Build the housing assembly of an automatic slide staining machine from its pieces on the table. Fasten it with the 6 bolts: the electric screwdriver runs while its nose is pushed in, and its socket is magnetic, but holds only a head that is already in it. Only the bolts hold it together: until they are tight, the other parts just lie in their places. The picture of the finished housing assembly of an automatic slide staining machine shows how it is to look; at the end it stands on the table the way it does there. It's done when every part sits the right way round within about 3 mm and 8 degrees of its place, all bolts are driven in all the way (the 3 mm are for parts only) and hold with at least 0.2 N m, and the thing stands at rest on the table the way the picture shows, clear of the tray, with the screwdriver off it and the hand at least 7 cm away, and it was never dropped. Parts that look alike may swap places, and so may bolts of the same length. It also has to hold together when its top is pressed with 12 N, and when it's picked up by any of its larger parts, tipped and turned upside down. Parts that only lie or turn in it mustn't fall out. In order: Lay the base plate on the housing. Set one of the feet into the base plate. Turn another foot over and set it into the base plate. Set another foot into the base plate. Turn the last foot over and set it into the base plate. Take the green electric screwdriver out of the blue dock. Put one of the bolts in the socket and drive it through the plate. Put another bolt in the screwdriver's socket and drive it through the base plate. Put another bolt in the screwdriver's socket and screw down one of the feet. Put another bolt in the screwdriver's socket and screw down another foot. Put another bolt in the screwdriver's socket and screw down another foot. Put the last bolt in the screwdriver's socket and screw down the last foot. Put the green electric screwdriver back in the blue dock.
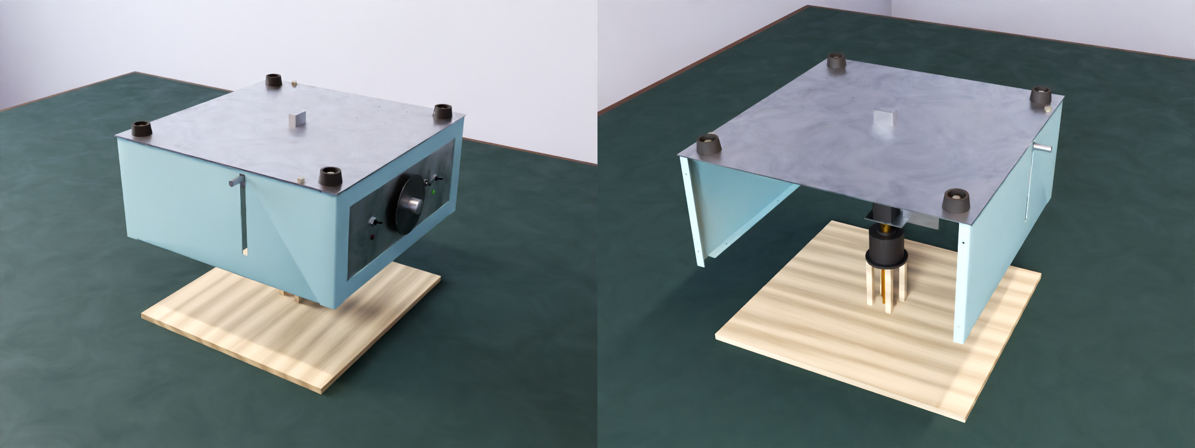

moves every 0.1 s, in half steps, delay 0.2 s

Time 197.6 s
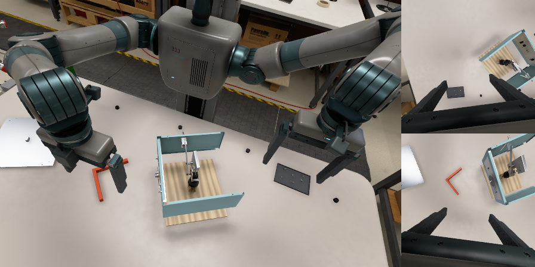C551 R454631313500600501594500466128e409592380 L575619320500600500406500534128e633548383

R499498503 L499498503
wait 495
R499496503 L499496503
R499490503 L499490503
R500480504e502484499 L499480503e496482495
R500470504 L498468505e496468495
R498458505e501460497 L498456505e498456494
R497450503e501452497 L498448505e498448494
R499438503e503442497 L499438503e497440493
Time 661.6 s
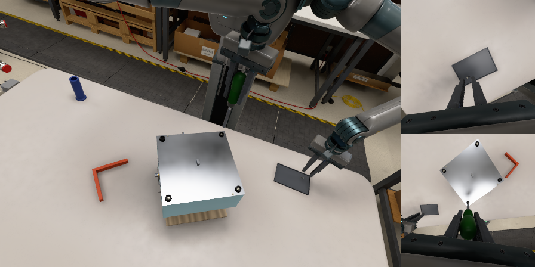C551 R540610373500600500417500556035e455541382 L636685360500600499426500567015e703573388

L500366504501556502495
L497376508501558502500
L493388509501560502500
L491442510501562502500
L493516509501562502500
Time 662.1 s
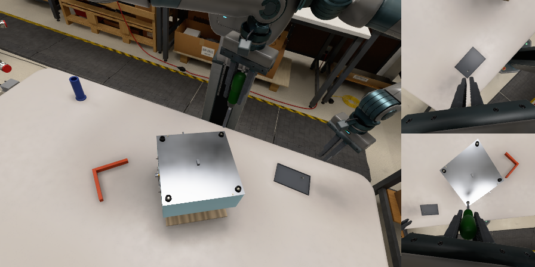C551 R540610373500600500417500556035e455541382 L636657360498600500456500590010e709559395

L494582507501560502500
L495616504499558503503
L495624504499556503500
L495626504498552501496
L495618504498546501500e475558467
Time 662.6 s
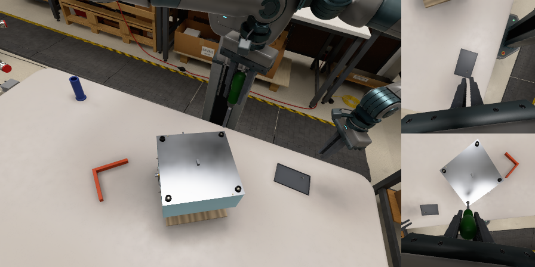C551 R540610373500600500417500556035e455541382 L635661361497600501499499600013e708561394

L496608506498536501500
L498586505496526502505
L498562505498518501500
L500542504
L499528503500506500500
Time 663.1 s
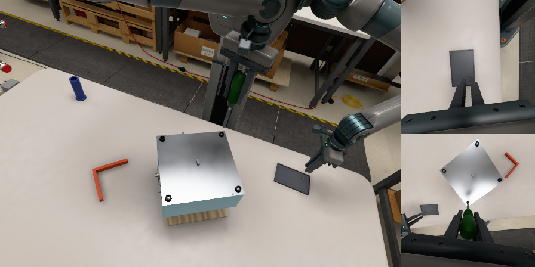C551 R540610373500600500417500556035e455541382 L634685362496600502531500595013e703573388

L499518503498504501500
hold
hold
hold
hold
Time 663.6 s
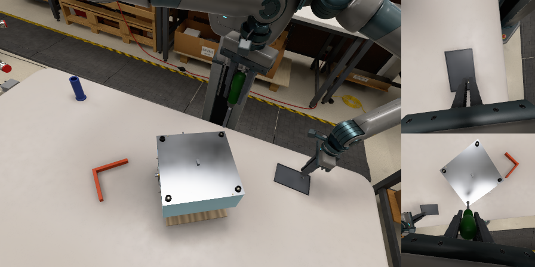C551 R540610373500600500417500556035e455541382 L634692362496600501536500593008e702576387

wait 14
L499500503
L501512502
L500526500501498497500
L500538500
L500542500
L499536503
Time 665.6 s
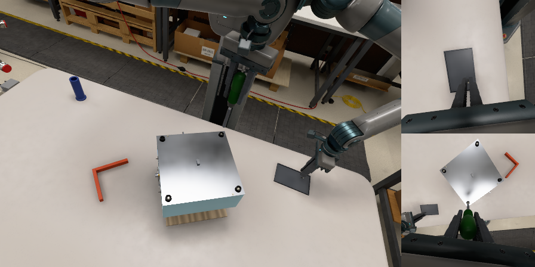C551 R540610373500600500417500556035e455541382 L634694362496600501536500593008e702577387

L501526502
L499514503
hold
hold
hold
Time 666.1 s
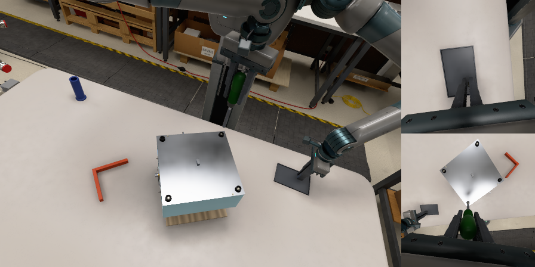C551 R540610373500600500417500556035e455541382 L634701361497600502535500594008e699582385

hold
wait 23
L499502503500500500492
hold
L499498503
L499484503
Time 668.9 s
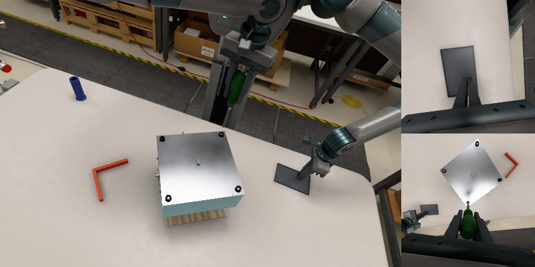C551 R540610373500600500417500556035e456541382 L634701361497600501535500594001e699582385

L497468503
L492452501501496502500
L481444506503488503500
L462442507512470508500
L444446510521450513500
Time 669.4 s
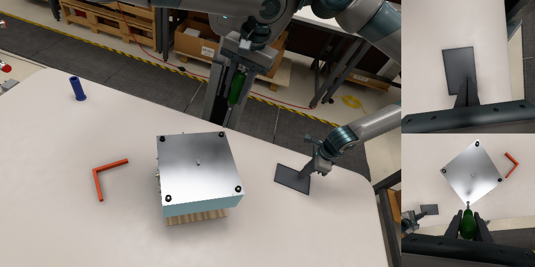C551 R540610373500600500417500556035e455541382 L634698361497600502535500594002e700580386

L432452513531434517500
L426456515536426520500
L426458515542422517500
L428462515547420513500
L433464515550422510500e483510479
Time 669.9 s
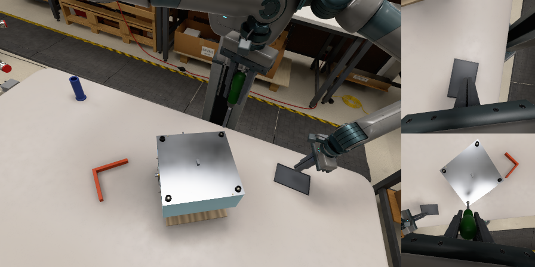C551 R540610373500600500417500556035e455541382 L623687363485598514500486599002e700578385

L434468514552424506500
L438466513555426503500
R502496504 L441468514560428499500
R519494503 L441466516563432496500
R540490503 L441468516565434495500
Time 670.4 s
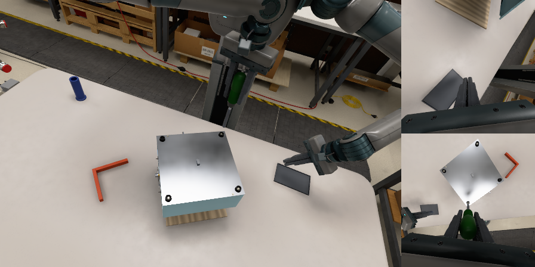C551 R540610373500600500417500556035e455541381 L609680366465587533451452573002e697580381

R570484501 L443466515568436491500
R594480502 L443466513571440488500
R611478506 L444464512574444485500
R613480507 L442462511576448484500e467530473
R603490507 L441460509577452481500
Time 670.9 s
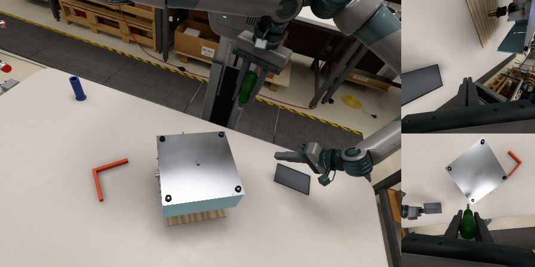C551 R549608373500600501417499556035e466539378 L597673368448569550425435512002e693585378

R584502504 L438456508579456481500
R556512505 L436454507580462478500
R534518503 L433452510581466477500
R514518503 L429448512581472475500
R505514502 L429444512573478478500
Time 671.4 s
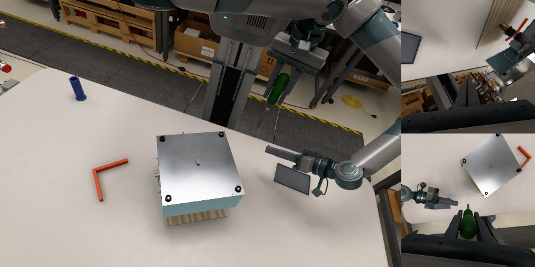C551 R570607373499600501417499556035e486538374 L585665370436544563424457452002e686591373

R500508504 L441444509556484483500
L458450509537490489500e482502483
L479466507
hold
hold
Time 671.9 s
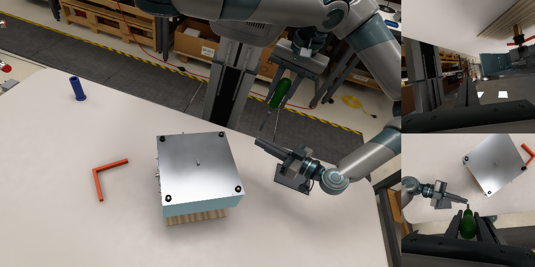C551 R572610373500600500417500556035e488540373 L572654371430522568430498429002e679596368

hold
hold
hold
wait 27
R497506499
R493520494
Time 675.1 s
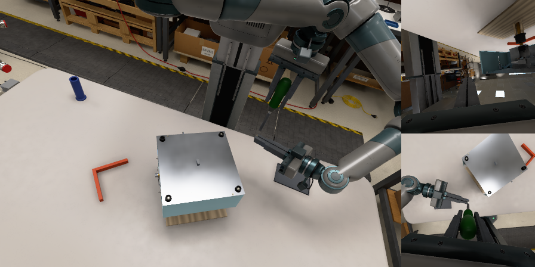C551 R572610373500600500417500556035e488541373 L571652372430520568430500428002e679596368

R492528492
R494528496500500500500
R497518499
L499496503
hold
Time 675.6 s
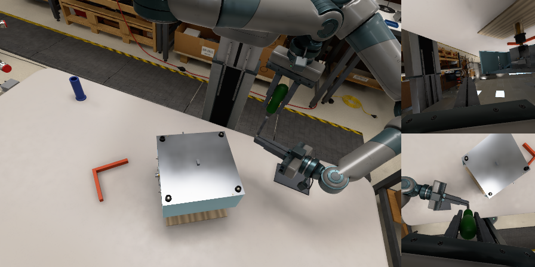C551 R571615372500600501417499556035e487543373 L571652372430520568430500428002e679596368

hold
hold
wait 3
R499498503500496500500
R497498503500470500500
R497498503500438500500
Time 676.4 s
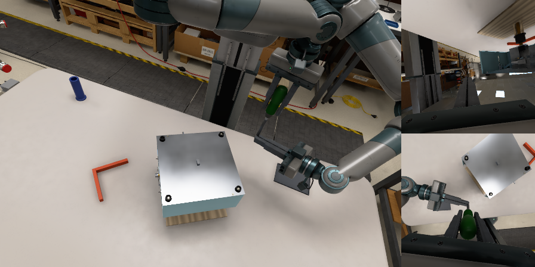C551 R571616371500600501417499556035e487544373 L571652372430520568430500428002e679596368

R497498503500414500500
R497498503500404500500
R497498503500400500500
R498498505500400500500
R498498505500400500500
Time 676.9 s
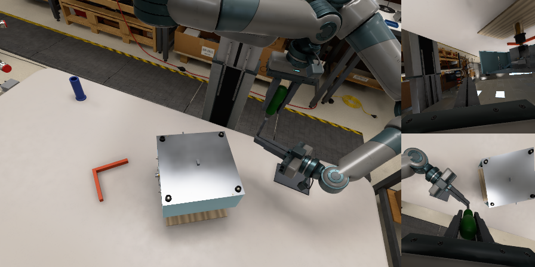C551 R571616371500600501400500510035e487545373 L571652372430521568430500428002e679596368

R500498504500404500500
R499500503500438500500
R499500503500478500500
R500498504500504500500
R500494504
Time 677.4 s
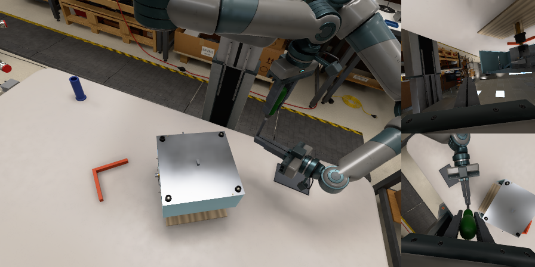C551 R571616371500600501414500449035e487547373 L571652372430520568430500428001e679596368

hold
hold
hold
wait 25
L499500503500500500515
L499500503500500500509
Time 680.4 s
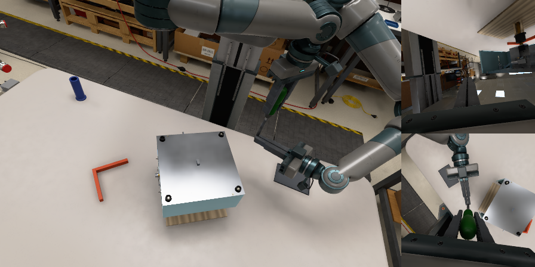C551 R571616371499600500412500452035e487547373 L571652372430520568430500428002e679596368

hold
L507498495
L519498483
R499486503 L532494467492500492500
R499470503 L540486455485500485500
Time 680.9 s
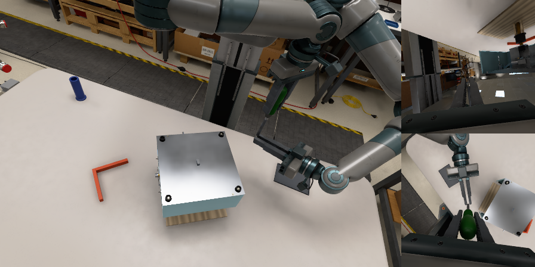C551 R571616372500600501412500452035e487547373 L571652371430520568430500428011e679596368

R484460502 L546478449469500467500
R461458499 L551474446453500450500
R428466498 L548472443440500438500
R398476495 L547472442433500432500
R377488490 L546470440430502430500
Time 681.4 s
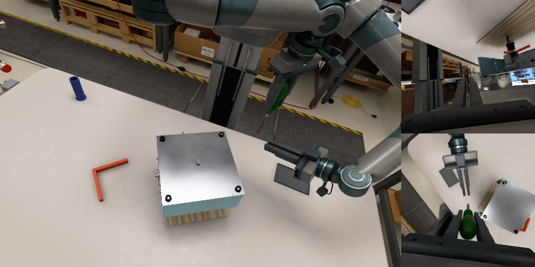C551 R569611371500600501412500452035e485544373 L580649362435540564430501428011e684586367

R365496487 L548466437430500430500
R363500488 L550462434430500430500e479436465
R364498489 L555456430432500431500
R367496492 L551454436441500440500
R367496492 L544454445455498454500
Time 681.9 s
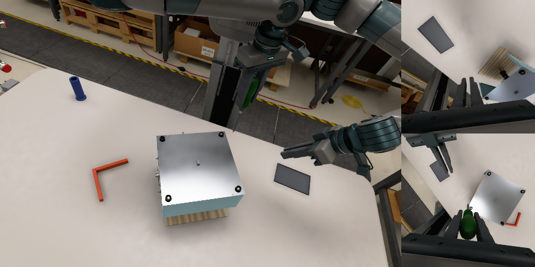C551 R545609369500600501412500452035e461543379 L590643349469590531430500429011e687568364

R369496491 L530466464471498471500
R369498491e396504569 L517480482
R369498491
R369500491
R377504490 L499498503
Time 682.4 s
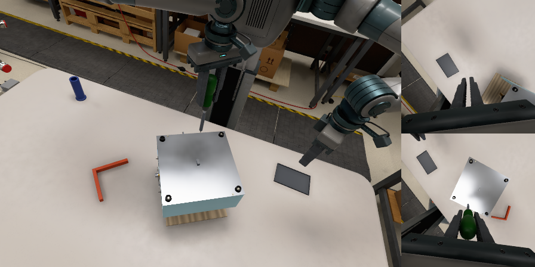C551 R517609366500600501412501452035e436545392 L599636338499600500431499428011e682561359

R390510491
R417516493
R443520498
R470520501
R486518504
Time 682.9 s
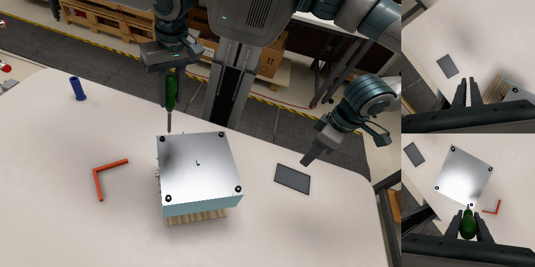C551 R492611364500600501412501452035e419548407 L599636338500600500431500428011e681561358

R495512504
R499506503
hold
hold
hold
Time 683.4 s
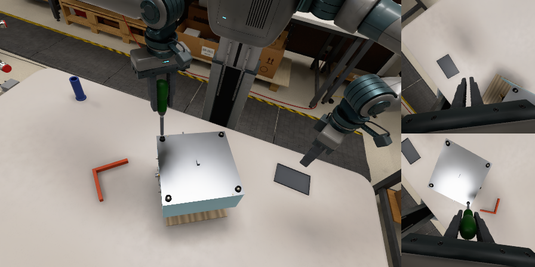C551 R488615364500600501412500452035e417550409 L599636338500600500431500428011e681561358

hold
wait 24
R501498502
R501500502
R501502502
R501504502
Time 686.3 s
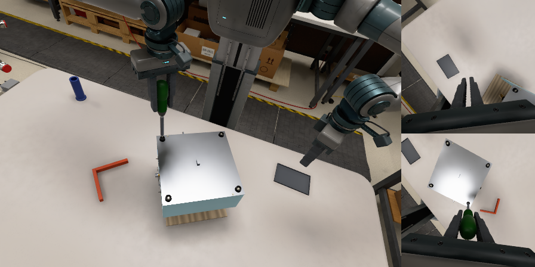C551 R488615363500600501412500452035e417550409 L599636338500600500431500428011e681561358

R499506503
R499508503
R499508503
R498506505
R497506503
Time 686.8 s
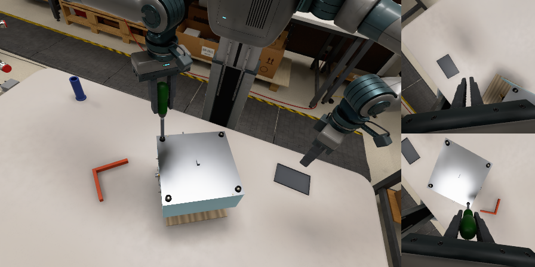C551 R488617363500600501412500452035e417551409 L599636338500600500431500428011e681561358

R497504503
R497504503
R499504503
R499504503
R499502503
